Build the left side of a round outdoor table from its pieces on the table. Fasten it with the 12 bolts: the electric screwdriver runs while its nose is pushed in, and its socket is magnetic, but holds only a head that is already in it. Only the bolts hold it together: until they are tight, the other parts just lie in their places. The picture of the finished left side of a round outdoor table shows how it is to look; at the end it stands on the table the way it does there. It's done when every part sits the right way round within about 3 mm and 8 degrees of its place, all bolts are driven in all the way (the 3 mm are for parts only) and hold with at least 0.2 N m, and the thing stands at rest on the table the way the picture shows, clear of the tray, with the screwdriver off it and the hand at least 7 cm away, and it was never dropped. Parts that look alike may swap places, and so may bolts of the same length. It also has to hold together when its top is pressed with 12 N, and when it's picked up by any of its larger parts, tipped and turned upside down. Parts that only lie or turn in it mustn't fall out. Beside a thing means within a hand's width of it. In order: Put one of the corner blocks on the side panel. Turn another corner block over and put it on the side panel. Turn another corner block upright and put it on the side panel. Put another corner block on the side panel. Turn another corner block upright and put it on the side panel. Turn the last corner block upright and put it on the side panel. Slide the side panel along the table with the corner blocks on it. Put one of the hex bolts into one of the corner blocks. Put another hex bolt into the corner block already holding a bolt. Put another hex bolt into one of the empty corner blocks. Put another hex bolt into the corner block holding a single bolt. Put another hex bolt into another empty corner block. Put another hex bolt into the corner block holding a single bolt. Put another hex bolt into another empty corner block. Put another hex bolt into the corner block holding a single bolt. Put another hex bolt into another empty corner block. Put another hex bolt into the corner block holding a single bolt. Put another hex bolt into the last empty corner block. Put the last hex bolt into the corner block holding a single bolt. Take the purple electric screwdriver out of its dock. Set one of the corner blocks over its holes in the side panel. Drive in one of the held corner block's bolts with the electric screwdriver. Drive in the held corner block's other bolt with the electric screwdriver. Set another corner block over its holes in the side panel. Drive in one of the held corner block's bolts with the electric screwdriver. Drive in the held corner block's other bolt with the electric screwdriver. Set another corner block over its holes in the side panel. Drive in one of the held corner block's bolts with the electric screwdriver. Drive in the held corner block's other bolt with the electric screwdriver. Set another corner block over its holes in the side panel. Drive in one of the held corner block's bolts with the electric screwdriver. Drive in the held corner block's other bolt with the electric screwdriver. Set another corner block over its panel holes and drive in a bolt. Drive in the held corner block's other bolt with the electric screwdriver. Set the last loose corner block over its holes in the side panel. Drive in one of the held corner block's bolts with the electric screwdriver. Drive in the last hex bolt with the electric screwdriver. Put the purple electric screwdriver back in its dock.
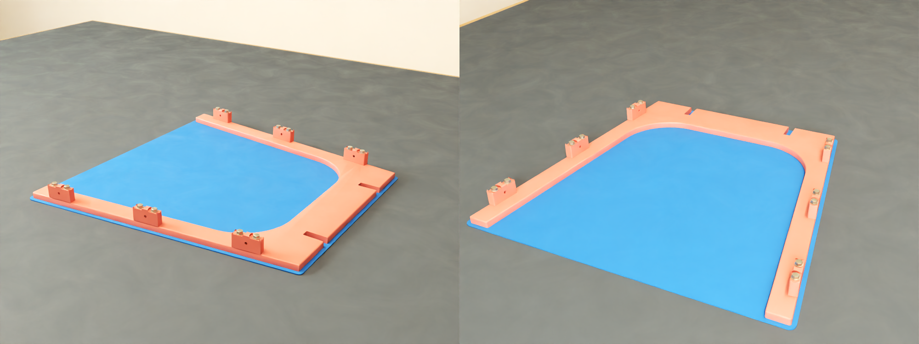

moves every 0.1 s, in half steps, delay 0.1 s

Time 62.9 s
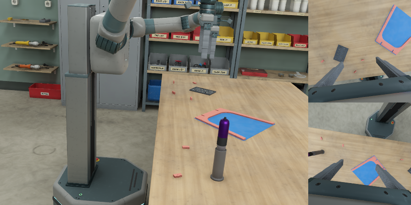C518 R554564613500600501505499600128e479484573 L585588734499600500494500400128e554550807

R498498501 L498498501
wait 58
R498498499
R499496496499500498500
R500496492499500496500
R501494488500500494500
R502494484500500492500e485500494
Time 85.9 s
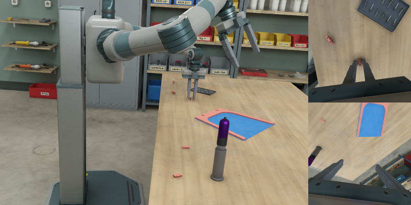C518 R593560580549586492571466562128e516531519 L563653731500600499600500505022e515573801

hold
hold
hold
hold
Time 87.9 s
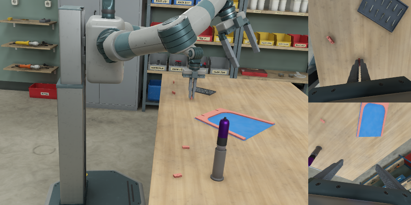C518 R593560580549586492571466562128e516531519 L563651731500600499600500506007e515572801

L517436459500532500500
L527444437500548500500
L540462411500568500500
L549476393500584500500
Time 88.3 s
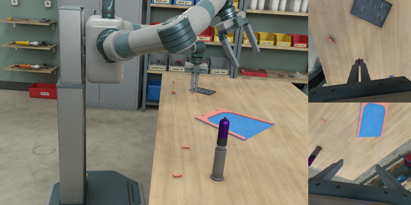C518 R593560580550586492571466562128e516531519 L566641725500600500600500490007e520566797

L555486380500594500500
L558490377501596498500
L558490375499598498500
L558490375499598498500
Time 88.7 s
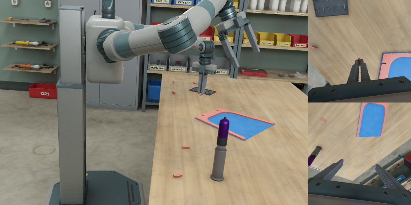C518 R593560580549587492571466562128e516531519 L575638707499600500582501443007e533565780

L558490375499598498500
L558490375499598498500
L558490377499600498500
L558492377499598498500
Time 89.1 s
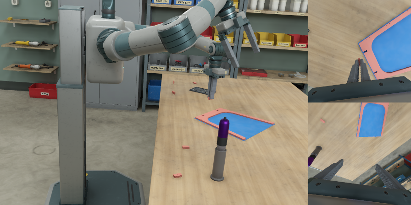C518 R593560580549586492571466562128e516531519 L585637686499600500539500408007e543564760

L557494381499596498500
L553500386499590498500
L545512402499578498500
L535530424499562498500
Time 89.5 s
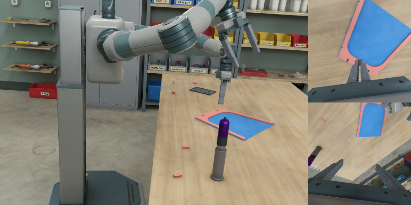C518 R593560580549586492571466562128e516531519 L595636666499600500484500401007e549564737

L521548452501542498500
L511556474501524498500
L505552491
L502538499
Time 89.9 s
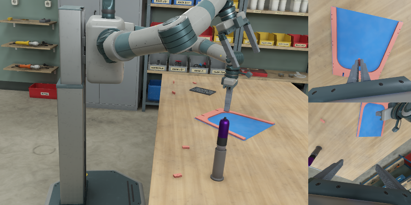C518 R593560580549586492571466562128e516531519 L599643655499600500456500410007e549568723

hold
L499508502499500498500
hold
hold
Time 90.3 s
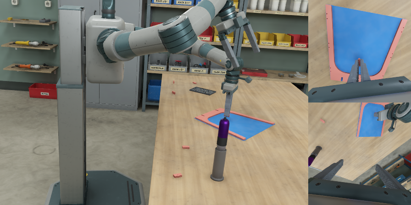C518 R593560580549586492571466562128e516531519 L600648654499600500455500411007e549570722

L497498503500500500500
hold
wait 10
L498500499
L500502500
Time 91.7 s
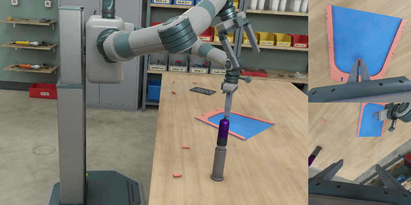C518 R593560580549586492571466562128e516531519 L600648655500600500455500411007e549571723

L500506500
L499508502
L499510502
L499510502
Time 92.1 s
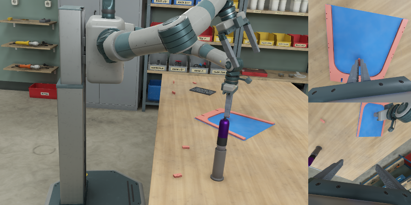C518 R593560580549586492571466562128e516531519 L600649654500600500455500411007e549571722

L499510502
L499510502
L498508501
L498506501
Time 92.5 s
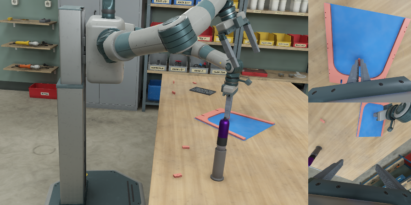C518 R593560580549586492571466562128e516531519 L601651655500600500455500411007e549572722

L498504501
L498502501
L498502501
hold
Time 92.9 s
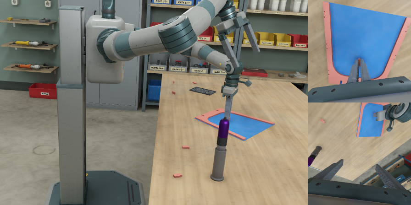C518 R593560580549586492571466562128e516531519 L601652655500600500455500411007e549573722

L498502501
L498498501
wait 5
L498498501500500500523
hold
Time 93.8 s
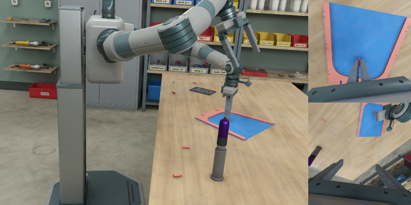C518 R593560580549587492571466562128e516531519 L601652655500600500455500411007e549573722

hold
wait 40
R497498505502500501460 L498494501
R491502510505502503460 L498484501
R487508519513504506460 L497468503
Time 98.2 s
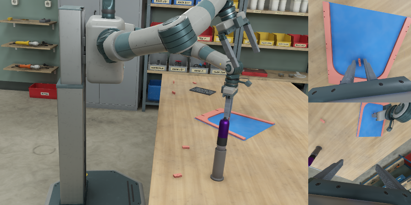C518 R593560580549587492571465562126e516531519 L601652655500600500455500411030e549573721

R480518530522506512460 L494450509500496500500
R475526539531510516460 L487438519500488500504
R468532549537512522500 L476432537500474500500
R466534557541514523500 L464440559500458500500
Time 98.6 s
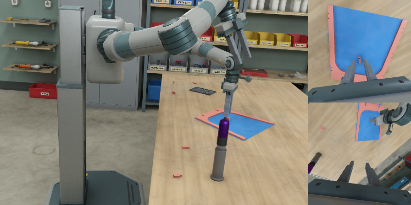C518 R591562583544590499575463556046e516532519 L600646655500600500457500410034e549569724

R463534561543514526500 L447454583500442500500
R463536561542514530500 L436468601500430500500
R461534560541514532500 L428478613499422502500
R462532558541514534500 L427482617499420502500
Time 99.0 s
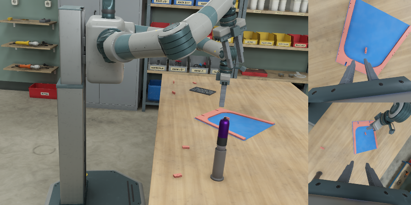C518 R585569593531593518584464540046e516536518 L593638667501600500485500401034e548564740

R460532558541514534500e498524493 L427484619499418502500
R462532556538514535500 L425484619499416502500
R462532556536514536500 L423486618499416502500
R462530556533514538500 L425486619499416502500
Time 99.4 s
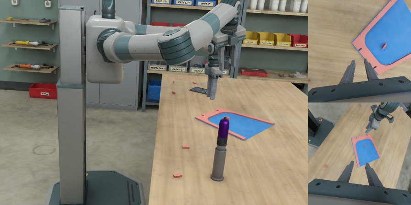C518 R579575602515591537593474526046e516540516 L581635686501600500531500405034e542563762

R465530555531512537500 L425486619499416502500
R469526548528512534500 L425486619499416502500
R473520538524508527500 L425486619499416502500
R478512527517506521500 L425486619499416502500
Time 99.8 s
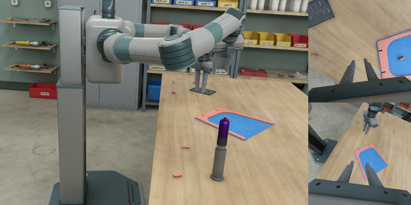C518 R574580611500585553598491515046e517545516 L569633705501600499572499430034e532562782

R487506517 L425486619501416502500
R491502510 L427486619501416502500e405490599
L427486619499418502500
L427486619499418502500
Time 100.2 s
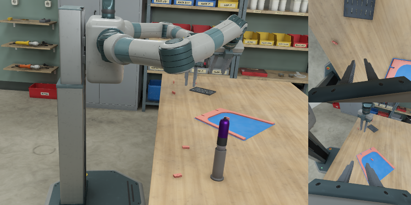C518 R571582614493580559599499512046e517547516 L557630725501600500596499472034e517562800

R498498501 L425486619499418502500
L428490613501420502500
L436502601502428501500
L445520581502442501500
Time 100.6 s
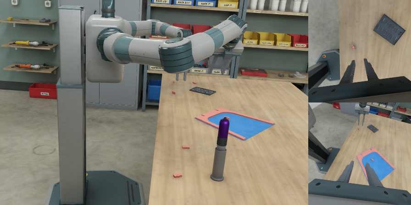C518 R571582615493580559599499512046e517547516 L545628744500600499598500519034e497560815

L460542558500458500500
L474558536499474502500
L487570519e484522506
L494568509
